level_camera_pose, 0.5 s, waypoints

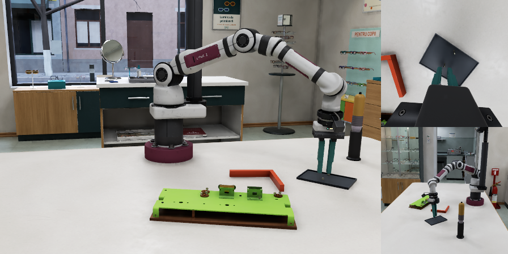R 391 346 1086, 1 100 9, 99 0 -15, 13. Camera 385, 0 20 98, 100 -1 0
R598587521501600509599500485013

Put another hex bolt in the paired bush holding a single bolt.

R598593521502600509599500483013
